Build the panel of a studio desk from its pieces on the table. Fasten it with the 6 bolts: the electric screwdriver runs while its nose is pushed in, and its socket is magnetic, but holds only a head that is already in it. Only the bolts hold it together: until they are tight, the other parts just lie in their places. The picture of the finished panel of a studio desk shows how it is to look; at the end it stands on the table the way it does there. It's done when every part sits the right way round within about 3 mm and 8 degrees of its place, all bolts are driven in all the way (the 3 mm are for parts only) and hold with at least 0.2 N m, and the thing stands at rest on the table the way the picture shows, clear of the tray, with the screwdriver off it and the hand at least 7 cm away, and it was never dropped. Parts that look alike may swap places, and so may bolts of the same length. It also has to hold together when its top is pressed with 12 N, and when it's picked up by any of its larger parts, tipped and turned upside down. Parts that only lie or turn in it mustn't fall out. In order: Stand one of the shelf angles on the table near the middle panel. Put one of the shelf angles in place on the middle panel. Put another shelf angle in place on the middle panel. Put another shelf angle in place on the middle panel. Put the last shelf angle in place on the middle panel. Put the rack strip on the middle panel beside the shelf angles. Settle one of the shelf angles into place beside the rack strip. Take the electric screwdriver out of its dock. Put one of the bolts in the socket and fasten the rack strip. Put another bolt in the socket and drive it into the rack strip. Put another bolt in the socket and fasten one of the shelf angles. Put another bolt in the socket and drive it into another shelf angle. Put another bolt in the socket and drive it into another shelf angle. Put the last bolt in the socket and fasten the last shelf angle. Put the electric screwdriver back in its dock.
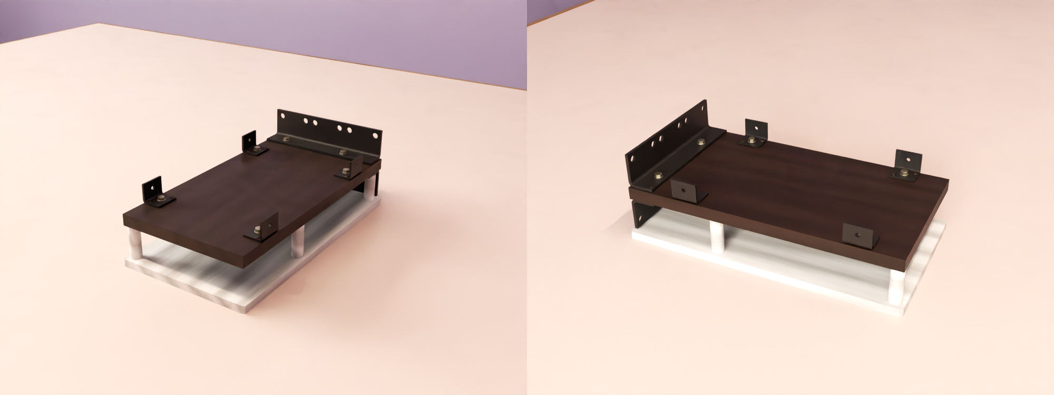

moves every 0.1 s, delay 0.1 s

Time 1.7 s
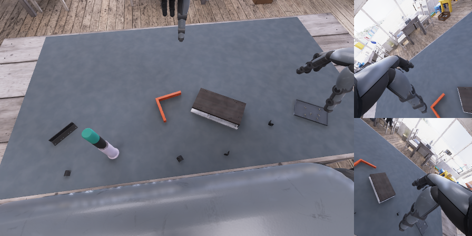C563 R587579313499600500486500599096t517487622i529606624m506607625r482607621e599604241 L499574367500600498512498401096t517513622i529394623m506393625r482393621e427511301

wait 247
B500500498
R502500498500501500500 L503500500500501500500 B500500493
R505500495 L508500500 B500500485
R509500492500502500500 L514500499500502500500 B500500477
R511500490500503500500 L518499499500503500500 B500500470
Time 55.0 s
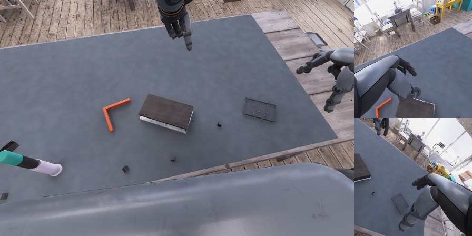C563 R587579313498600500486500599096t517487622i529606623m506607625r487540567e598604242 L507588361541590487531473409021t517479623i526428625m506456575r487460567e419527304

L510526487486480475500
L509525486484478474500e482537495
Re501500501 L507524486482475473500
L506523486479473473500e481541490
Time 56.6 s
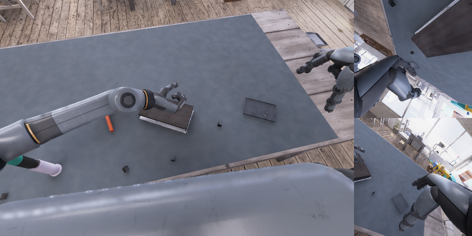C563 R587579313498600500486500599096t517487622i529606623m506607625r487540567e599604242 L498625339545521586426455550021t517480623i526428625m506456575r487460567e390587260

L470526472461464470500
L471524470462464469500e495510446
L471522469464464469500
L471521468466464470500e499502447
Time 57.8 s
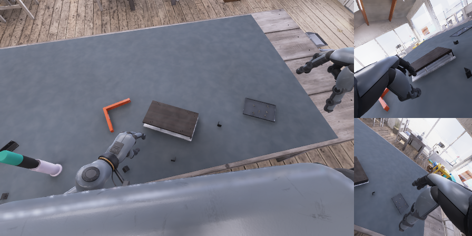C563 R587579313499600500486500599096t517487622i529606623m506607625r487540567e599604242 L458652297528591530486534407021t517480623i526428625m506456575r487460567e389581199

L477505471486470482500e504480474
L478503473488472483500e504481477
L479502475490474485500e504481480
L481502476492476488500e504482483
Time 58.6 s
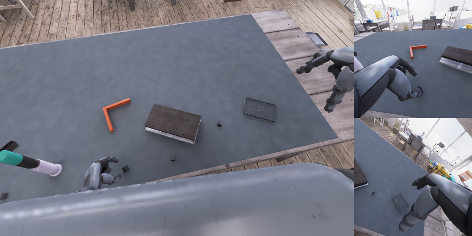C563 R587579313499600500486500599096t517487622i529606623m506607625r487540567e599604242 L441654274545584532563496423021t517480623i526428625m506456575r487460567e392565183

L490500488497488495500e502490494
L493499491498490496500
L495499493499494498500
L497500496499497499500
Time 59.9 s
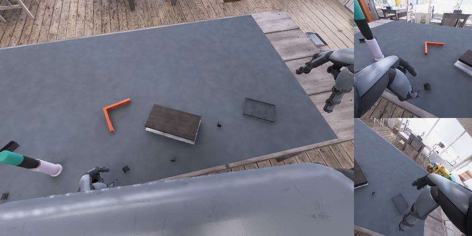C563 R587579313499600500486500599096t517487622i529606623m506607625r487540567e599604242 L437656268544582537576487436021t517480623i526428625m506456575r487460567e393564181

L500512499
L501507500
hold
L500500500
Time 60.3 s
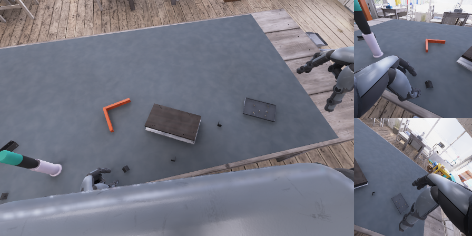C563 R587579313499600500486500599096t517487622i529606623m506607625r487540567e599604243 L437660268544581537576487436021t517480623i526428625m506456575r487460567e394566181

hold
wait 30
Rt500502501i500499501m500498500
R500498500t500507502i499493501m500493500
R500496500t500511502i499489501m500488500
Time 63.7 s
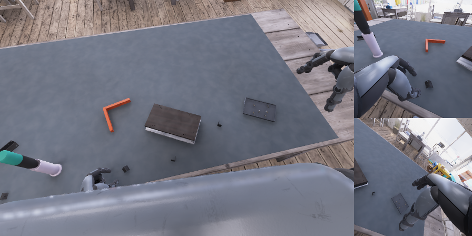C563 R587579313499600500486500599096t517490623i529603624m506604625r487540567e599604243 L437660268544582537576487436021t517480623i526428625m506456575r487460567e394566181

R500496500t500510501i499486501m500488500e499499506
Rt500512500i499488500m500488500
Rt500510500i499489500m500488500
Rt500510500i499489500m500488500
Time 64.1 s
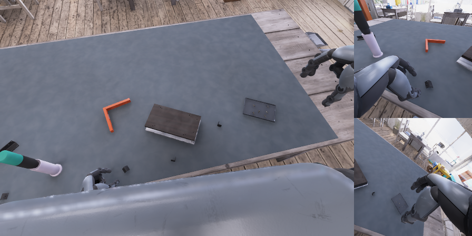C563 R587578313499600500486500599067t517504624i527587625m506588625r487540567e599604244 L437661268545582537576487436021t517480623i526428625m506456575r487460567e394566180

Rt500512500i499489500m500488500
Rt500510500i499489500m500488500
R499500501500498500500t500509500i499488500m500488500
R495501502501495500500t500509500i499487500m500488500
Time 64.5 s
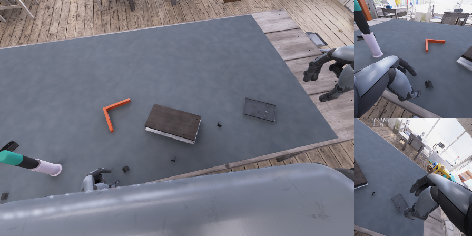C563 R586578313499600500484500599040t517516624i526573625m506573625r487540567e599604244 L437661268545582537576487436021t517480623i526428625m506456575r487460567e394566181

R491502503502491500500t500510500i499487500m500488500e500500497
R487502505503486500500t500511500i499493500m500495500
R483503506505482500500t500512500i500496500m500494500e500500496
R478503506506478501500t500506498i500495498m500496498r500500499e499500493
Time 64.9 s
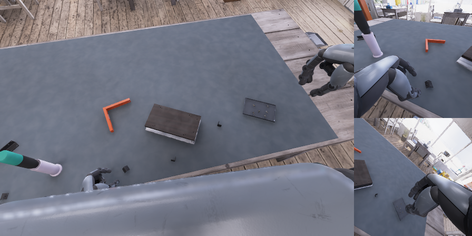C563 R581579315498600504465496594017t517529624i525561625m506563625r487540567e599604243 L437660268545582537576487436021t517480623i526428625m506456575r487460567e394566180

R474503506508475502500t502518494i499489496m500488496r500500497e499500493
R470503506510472504500t503525490i499486495m500486494e498501493
R466502506512471506500t502520492i499491497m500490496r500500497e498502492
R463499505515471508500t499488504i501508503m500508504r500500499e497502491
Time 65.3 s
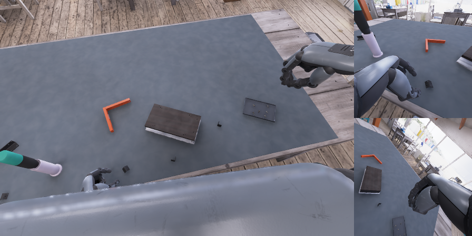C563 R568580318490598516431481570000t518544619i524554623m506550620r487540564e598604240 L437661268544582537576487436021t517480623i526428625m506456575r487460567e394566181

R462496505518471511500t499490504i501506502m500510504r500500503e496502490
R462493504520473515500t499491504e496501489
R464491505521476518500i500502500e496501487
R468489507521481521500e496501487
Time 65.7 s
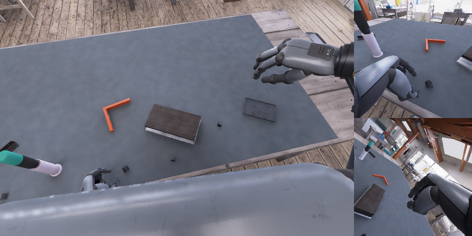C563 R551577320461586534418451528010t517534624i525560625m506560624r487540567e597604236 L437661268544582537576487436021t517480623i526428625m506456575r487460567e394566181

R473487510521487524500e495501486
R480488514520494526500e495502485
R488493520518502526500e494501484
R496502527513510525500e494500483
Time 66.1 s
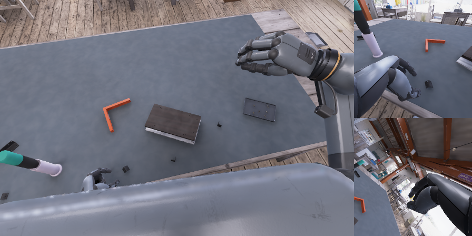C563 R541572327431553549440420501010t517534624i525560624m506560624r487540567e596604230 L437661268545582537576487436021t517480623i526428625m506456575r487460567e394566180

R504514533507517523500e494500483
R510533538499523520500e494499483
R512553539490527514500e495498484
R509568534481527507500e497498487
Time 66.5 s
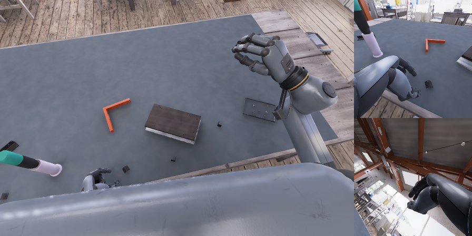C563 R544584343438534571468407516010t517534624i525560624m506560624r487540567e594604224 L437661268544582537576487436021t517480623i526428625m506456575r487460567e394566180

R503574524475523502500e500498492
R499573514471518499500
R496567506469515498500
R496557500470513498500
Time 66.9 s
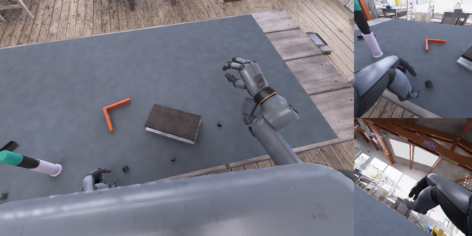C563 R545615351457562566479422559010t517534624i525560624m506560624r487540567e594603223 L437660268544582537576487436021t517480623i526428625m506456575r487460567e394566181

R497547496472513498500e508496507
R499539493474513498500
R501533490475513498500
R504528488478513497500e509496511
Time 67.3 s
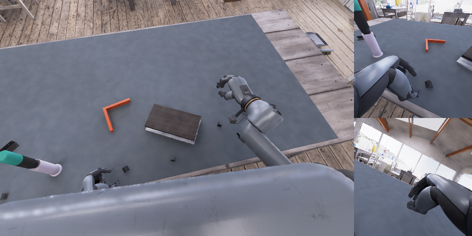C563 R544634348469585543492453588010t517534624i525560624m506560624r487540567e598602226 L437660268544582537576487436021t517480623i526428625m506456575r487460567e394566181

R506525487480514496500e510495512
R508522486482514496500e509496511
R509519484484513495500e507497510
R510515483486513495500e507497509
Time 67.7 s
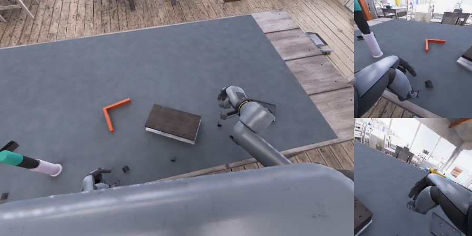C563 R548644341481595523510478597010t517534624i525560624m506560624r487540567e601600230 L437660268545582537576487436021t517480623i526428625m506456575r487460567e394566180

R510512484487512494500e506496509
R510511484489511494500e505497508
R510508485491510495500e505497507
R510506487492509495500e504498506
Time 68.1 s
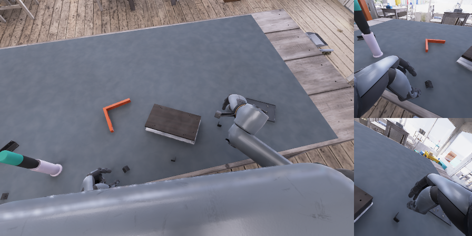C563 R552649334490599511524492597010t517534624i525560624m506560624r487540567e603599233 L437661268545582537576487436021t517480623i526428625m506456575r487460567e394566180

R508504489493507495500e503498506
R507503491495506496500
R505502493496504497500e502499503
R503501495497503498500
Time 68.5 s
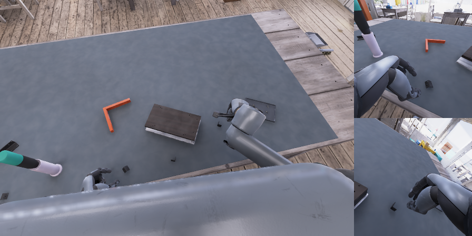C563 R556651329498600502534499594010t517534624i525560624m506560624r487540567e604598235 L437661268545582537576487436021t517480623i526428625m506456575r487460567e394566180

R502501497
hold
R500500500
hold
hold
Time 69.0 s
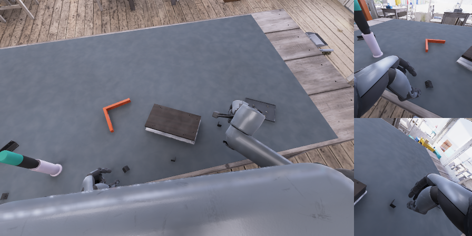C563 R556651329498600501536500593010t517534624i525560624m506560624r487540567e604598235 L437661268545582537576487436021t517480623i526428625m506456575r487460567e394566180

hold
R500503500
R499508500
R499511500
R500510500
R500508500
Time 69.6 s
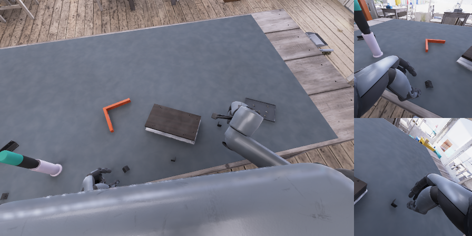C563 R556655329498600501536500593010t517534624i525560624m506560624r487540567e603599235 L437661268544582537576487436021t517480623i526428625m506456575r487460567e394566180

hold
hold
hold
hold
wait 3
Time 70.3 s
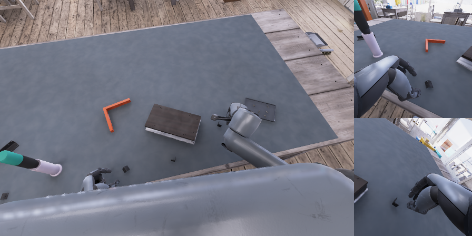C563 R556656329498600501536500593010t517534624i525560624m506560624r487540567e603599235 L437661268545582537576487436021t517480623i526428625m506456575r487460567e394566180

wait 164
L504501504500501500500
L513502512500502500500
L519504518500502500500
L519507518500502500500
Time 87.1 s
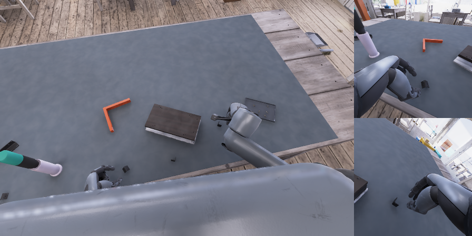C563 R556656329498600501536500593010t517534624i525560624m506560624r487540567e603599235 L442662272545581536575487435021t517480623i526428625m506456575r487460567e396573182

L514510513500502500500
L507513507e503515507
Re502498502 L502513502
hold
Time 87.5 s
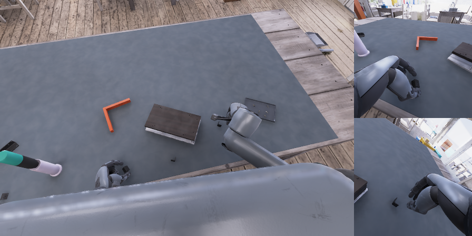C563 R556656329498600501536500593010t517534624i525560624m506560624r487540567e604599235 L446667276546581536574487433021t517480623i526428625m506456575r487460567e399580184

hold
hold
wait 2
L499501500
L499502500
